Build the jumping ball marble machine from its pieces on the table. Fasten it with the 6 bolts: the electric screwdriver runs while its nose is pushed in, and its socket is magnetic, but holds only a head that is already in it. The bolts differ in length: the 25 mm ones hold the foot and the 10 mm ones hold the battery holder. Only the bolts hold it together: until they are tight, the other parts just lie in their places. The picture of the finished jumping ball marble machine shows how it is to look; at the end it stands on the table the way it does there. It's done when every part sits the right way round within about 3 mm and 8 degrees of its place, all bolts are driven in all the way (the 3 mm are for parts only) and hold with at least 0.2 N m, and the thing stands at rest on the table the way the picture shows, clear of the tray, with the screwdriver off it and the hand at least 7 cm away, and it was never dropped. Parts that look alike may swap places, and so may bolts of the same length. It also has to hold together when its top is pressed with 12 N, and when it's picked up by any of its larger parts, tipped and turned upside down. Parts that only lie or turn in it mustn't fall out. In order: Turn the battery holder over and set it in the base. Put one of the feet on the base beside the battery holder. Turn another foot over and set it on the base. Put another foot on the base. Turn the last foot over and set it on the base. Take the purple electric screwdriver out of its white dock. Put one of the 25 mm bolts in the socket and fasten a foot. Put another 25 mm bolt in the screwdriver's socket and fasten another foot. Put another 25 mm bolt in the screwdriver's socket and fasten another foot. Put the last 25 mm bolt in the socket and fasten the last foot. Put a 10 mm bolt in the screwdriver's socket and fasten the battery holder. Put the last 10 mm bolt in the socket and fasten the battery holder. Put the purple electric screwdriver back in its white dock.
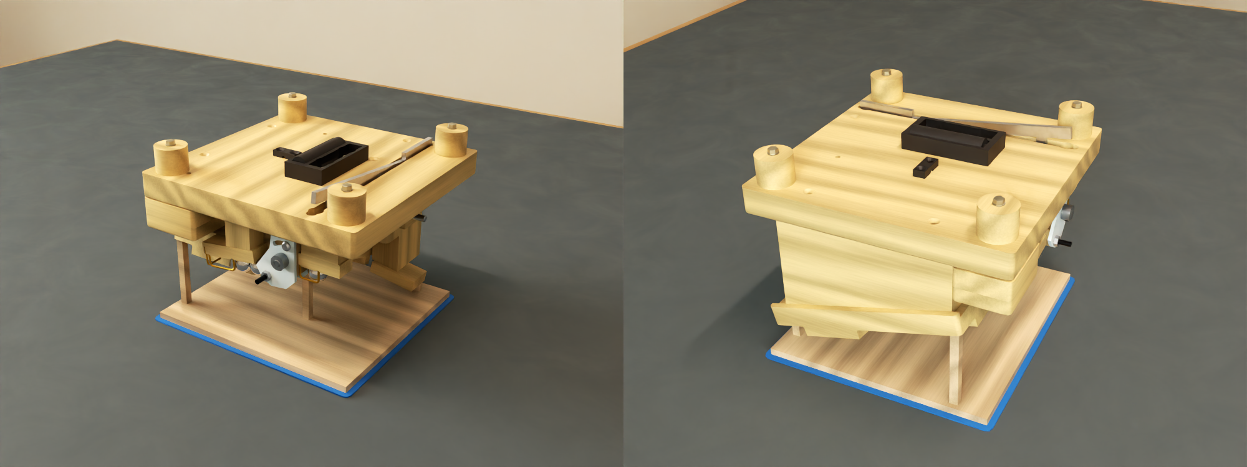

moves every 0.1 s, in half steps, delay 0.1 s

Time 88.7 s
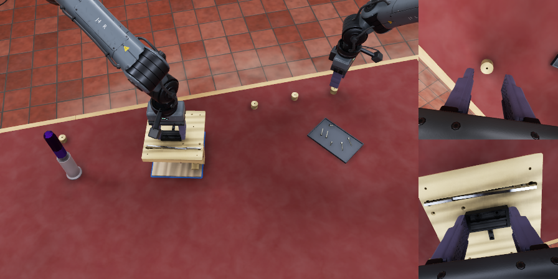C557 R461736406501600500400501504059e409633443 L594756469499600500446500416042e628635420

hold
R501504502
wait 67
R501504502500500500514 L503504501
R501504502500500500513 L503512501
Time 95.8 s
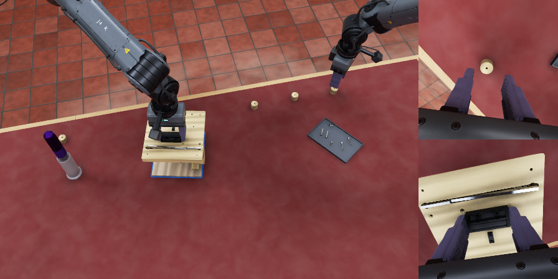C557 R461737406500600499400500504059e409633443 L594756469499600500446500416042e628636420

L503522501
L503536501
R500500500 L504544501
R498490501 L501544502
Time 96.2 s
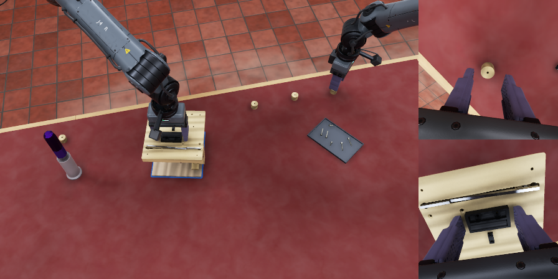C557 R461737406500600500400500504072e409634443 L595763470499600500446500416042e626640422

R496480501500498500500 L500534500
R489468504499496496500 L500522500
R480458509498490492500e454466515 L502512499
R461450517494482489500 L500506500e494506496
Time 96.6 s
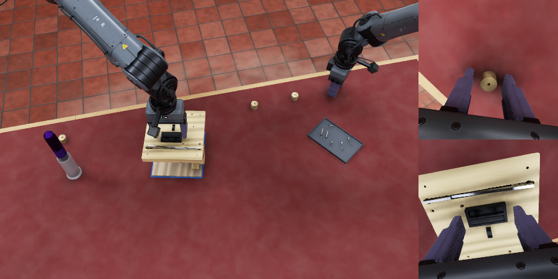C557 R460732407502600499400502502072e403629444 L595768470499600500446500416042e624644423

R446446522491476486500
R433444526488470483500
R429446527486466482500
R429450527483466480500
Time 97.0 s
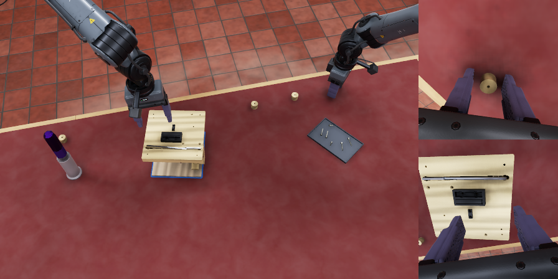C557 R445718413516598491404514477072e383619460 L595769470499600501446500416042e624644422

R429452527483468480500
R427450528482468483500
R427448528480468483500
R429446527478468484500
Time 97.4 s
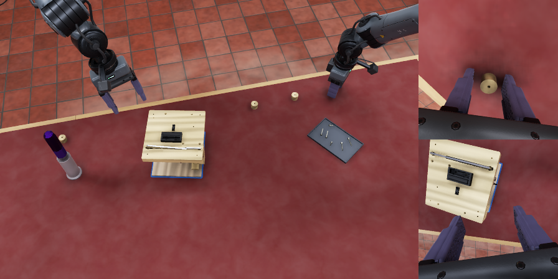C557 R431709418530594484413520455072e369611485 L595769470499600501446500416042e624644422

R431448527479470486500
R437454525479474488500
R447462519482478489500e491476570
R466474513487486494500
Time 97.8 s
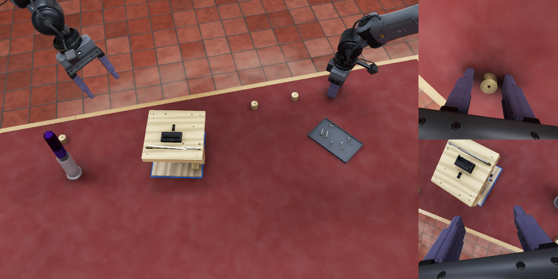C557 R416698424543587477427519435072e365605505 L595769470499600501446500416042e624644422

R481484506492492496500
R492494502
hold
hold
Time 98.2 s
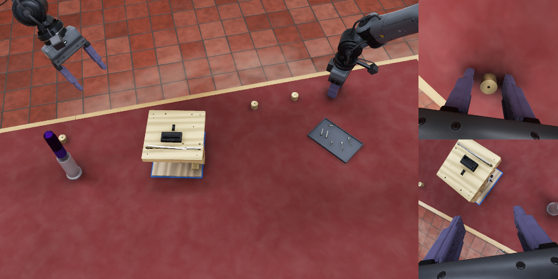C557 R413695425547585475431517430072e365604508 L595769470499600500446500416042e623644422

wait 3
L500500500500500500460
L500500500500500500460
L500500500500500500460
hold
hold
L500500500500500500473
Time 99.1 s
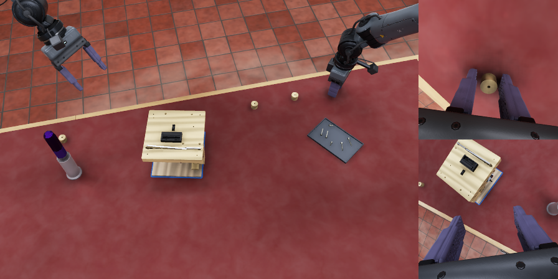C557 R413695425546585475431517430072e365604508 L595769470499600500446500416022e623644422

hold
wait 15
L500496500
L500488500
L494476496500502500500
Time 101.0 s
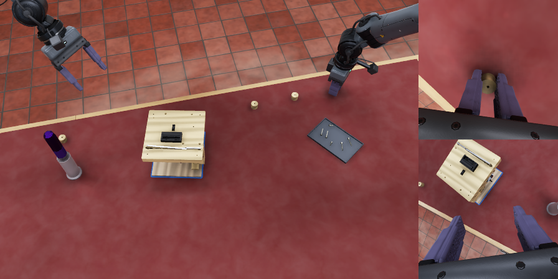C557 R413695425546585475431517430072e365604508 L595768470499600501446500416022e624643422

L482464491500504500500
L462456479500508500500
L439454467500512500500
L422458460501514502500
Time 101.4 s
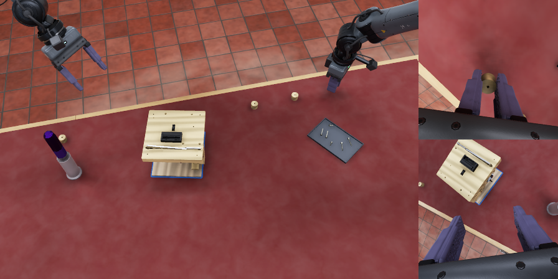C557 R413695425546585475431517430072e365604508 L589760467499600501442500419022e626638419

L415464458500516500500
L412468457500518500500
L412470457500518500500
L411474453500518500500
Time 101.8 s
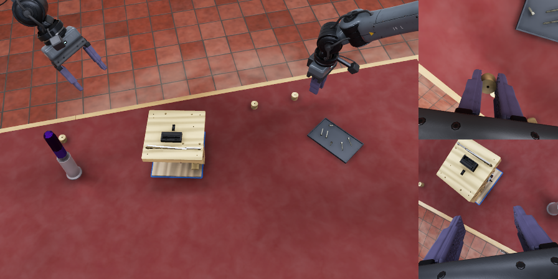C557 R413695425546585475431517430072e365604508 L570752458499600501432500427022e623638414

L408476450501518502500e470522468
L411476451501518502500
L417472453500516500500
L421472458501516497500
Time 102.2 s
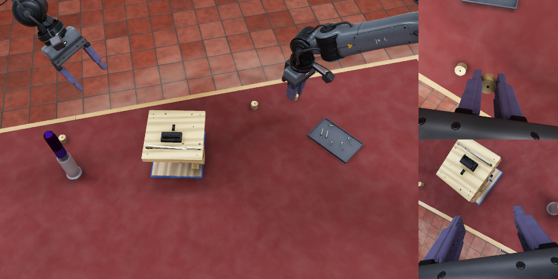C557 R413695425546585475431517430072e365605508 L548745446498600501422499438022e616643408

L418476462501518497500
L417480458499518498500
L418482455499516498500
L416482454501516497500e393540461
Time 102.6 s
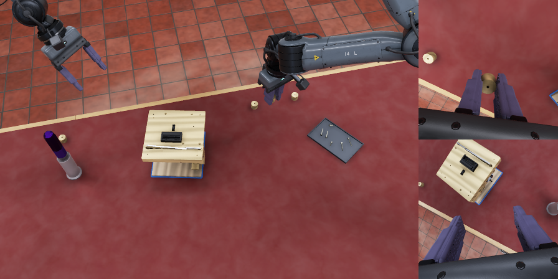C557 R413695425546585475431517430072e365605508 L532741438498600501415499447022e599656404

L409478454501518497500e378512435
L405474453499520498500e372488424
L408472456499518498500e377470425
L410476458502518499500e387454432
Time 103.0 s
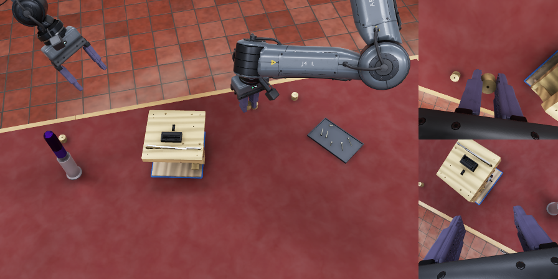C557 R413695425546585475431517430072e365605508 L509734427499600501408499461022e573655390

L414480455502518499500e397442441
L413484453500518500500e402436452
L411488453500518500500e403432462
L409494454500518500500e404430470
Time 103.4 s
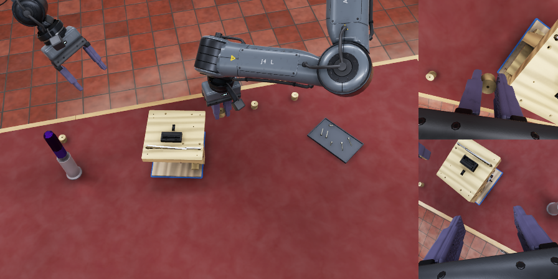C557 R413695425546585475431517430072e365605508 L493731419499600501404500472022e550641379

L410496449500518500500e412440482
L412498449501516502500
L409500452501516502500
L407502454500518500500
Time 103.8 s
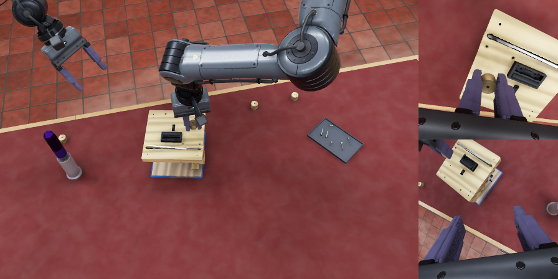C557 R413695425546585475431517430072e365605508 L470731406500600502401500487022e533632378

L405502455500518500500
L410500458498518501500
L422500460498516501500
L439500467500512500500
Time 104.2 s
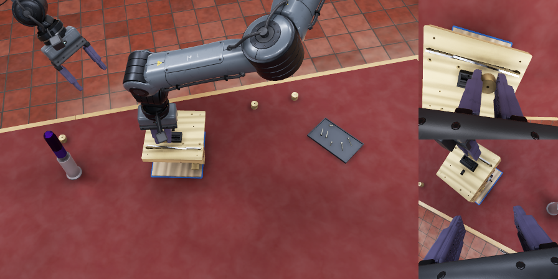C557 R413695425546585475431517430072e365605508 L453731398500600502400500500022e516630385

L458498476501506502500
L476498485499504503500
L491498492
hold
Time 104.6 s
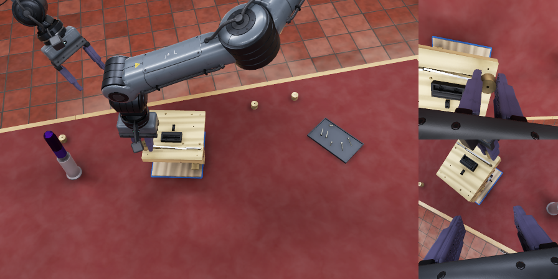C557 R413695425546585475431517430072e365605508 L445731394499600502400499505022e511629388

hold
hold
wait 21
L500504500
L503510501
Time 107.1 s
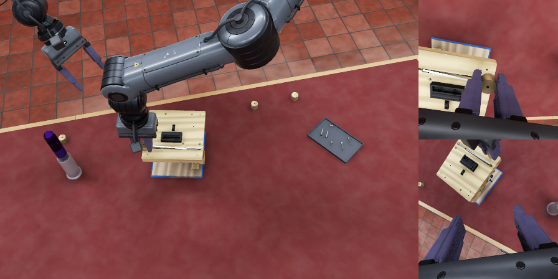C557 R413695425546585475431517430072e365605508 L445731393499600501400499505022e511629388

L504516501
L504524499
L504526499
L502522499
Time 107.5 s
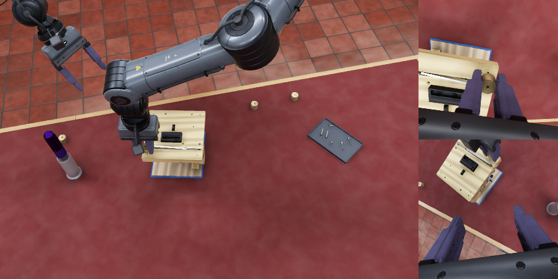C557 R413695425546585475431517430072e365605508 L445736394499600502400499505022e511631390

L502518499
L500512500
L499508498
hold
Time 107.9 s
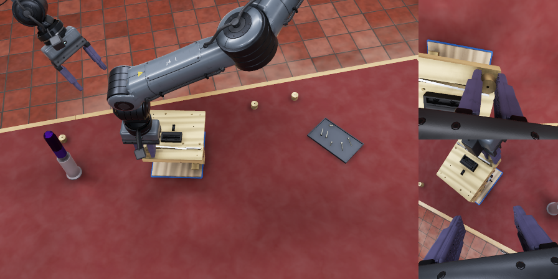C557 R413695425546585475431517430072e365605508 L445738393499600501400499505022e510633391

L499504498
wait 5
L500502500
L499498498
hold
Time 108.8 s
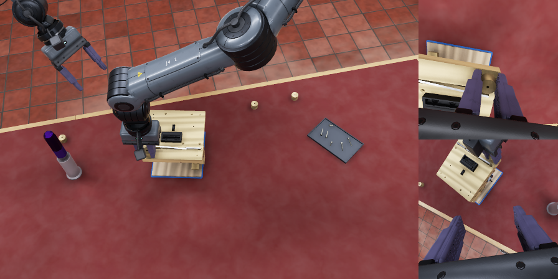C557 R413695425546585475431517430072e365605508 L445738393499600501400499505022e510633391

L499498498
L499500498
L500504500
hold
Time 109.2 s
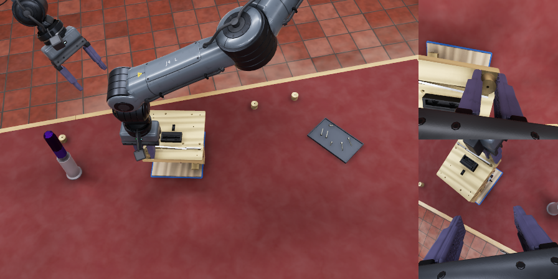C557 R413695425546585475431517430072e365605508 L445738393499600501400499505022e510633391

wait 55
L500502500500500500515
L500502500500500500513
hold
hold
hold
hold
hold
hold
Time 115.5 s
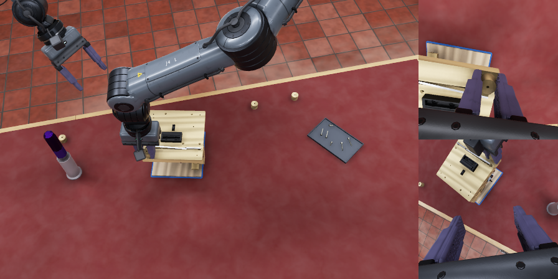C557 R413695425546585475431517430072e365605508 L445739393499600501400499505035e510633391

hold
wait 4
L500494500
L501486502
L509478508e508482485
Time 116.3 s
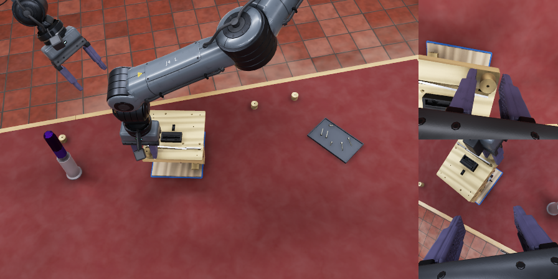C557 R413695425546585475431517430072e365605508 L445737393499600501400499505035e511632390

L520474515
L536476526
L555484539502500499504
L565494552
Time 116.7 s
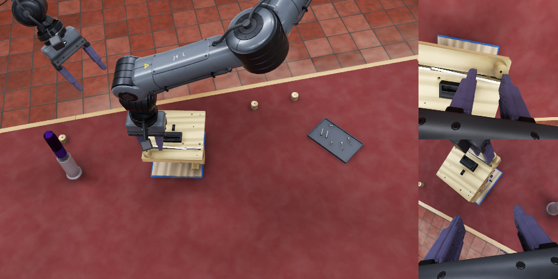C557 R413695425546585475431517430072e365605508 L453732399499600502400499505035e518630384

L573502562
L578502565499500498500
L579500562
L579498561
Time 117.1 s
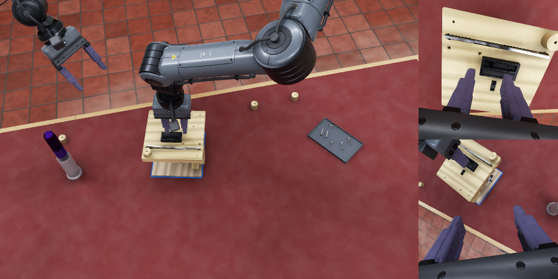C557 R413695425547585475431517430072e365605508 L472732414499600501400499504039e530633380

L581500562
L579502561e537512492
L574502560
L572506561
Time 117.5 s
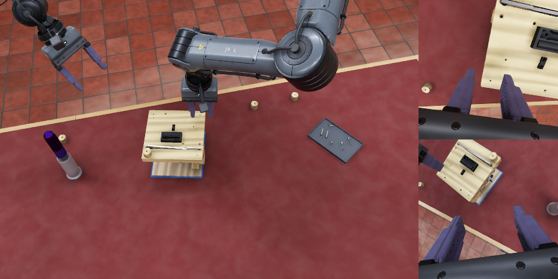C557 R413695425546585475431517430072e365605508 L487732426500600501400500504039e539636378

L574512564502500499504
L574520560
L572526552
L565534552
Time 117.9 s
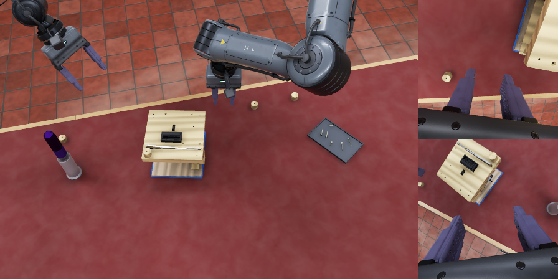C557 R413695425546585475431517430072e365605508 L504736439500600502400500504043e546642380

L562542554e523534520
L560548554
L559548552
L557546547
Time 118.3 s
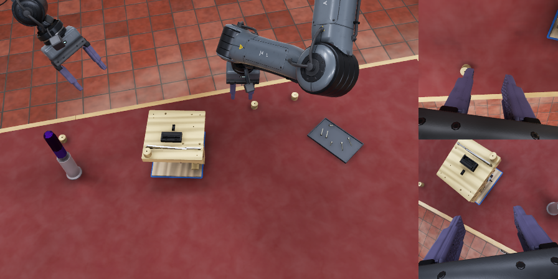C557 R413695425546585475431517430072e365605508 L517746450500600502400500504043e552651385

L551542540
L537532528e535522518
L523522518e535518516
L511512509
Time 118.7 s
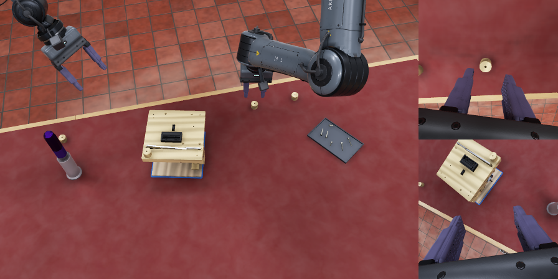C557 R413695425547585475431517430072e365605508 L526754457500600502400500504043e559656389

hold
hold
hold
hold
hold
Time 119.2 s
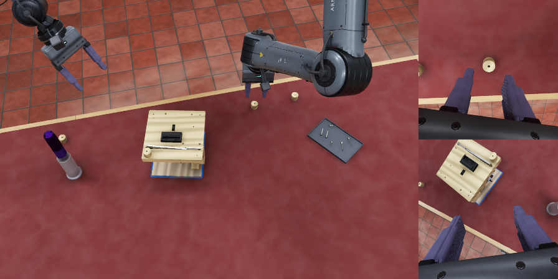C557 R413695425546585475431517430072e365605508 L526754457500600502400500504043e560656389

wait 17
L500502500
L500510500e508504504
L500522500e514510510
L502536499e518514515
L503544501e521518518
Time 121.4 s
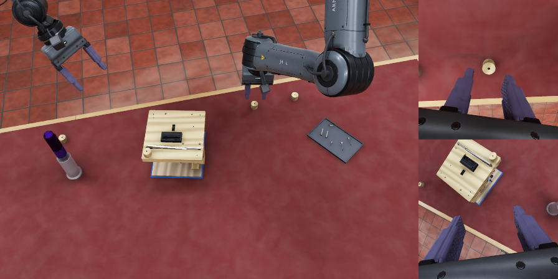C557 R413695425546585475431517430072e365605508 L526759457500600502400500504043e562658391

L503544501e519516519
L502538499
L499524498
L497514499
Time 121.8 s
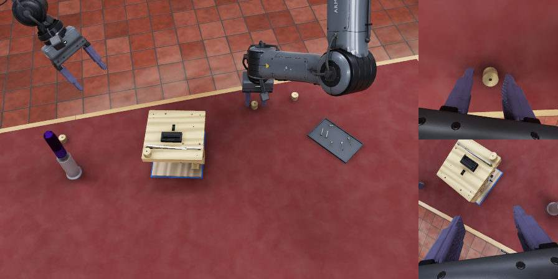C557 R413695425546585475431517430072e365605508 L526767457500600502400500504043e564661394

hold
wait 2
L499500498
hold
hold
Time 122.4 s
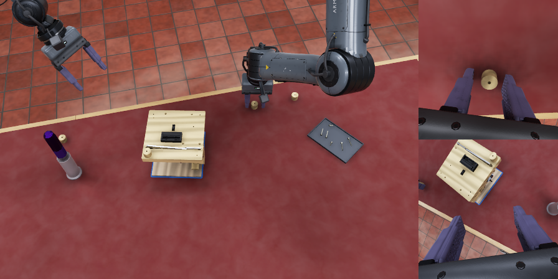C557 R413695425546585475431517430072e365605508 L526768457500600502400500504043e564661394

L500500500500500500460
L500500500500500500460
L500500500500500500460
hold
L500500500500500500463
hold
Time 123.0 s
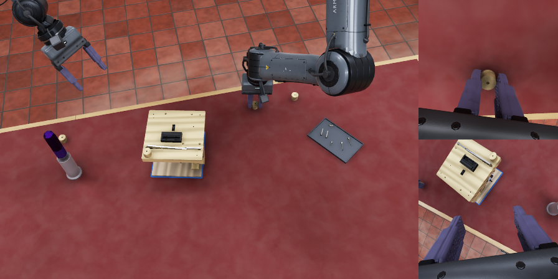C557 R413695425546585475431517430072e365605508 L526768457500600502400500504022e564661394

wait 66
L500494500
L500486500
L498470501501498502500
L496452501501494504500
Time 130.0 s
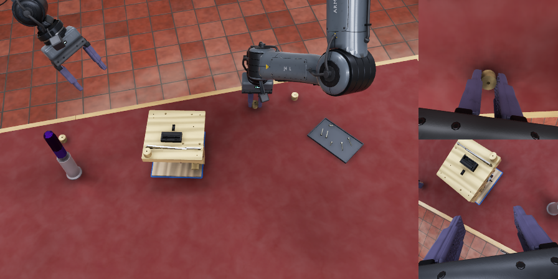C557 R413695425546585475431517430072e365605508 L526765457499600502400499504022e565660393

L491436497506486511500
L484428490510474518500
L471424476518462524500
L455422466524454530500
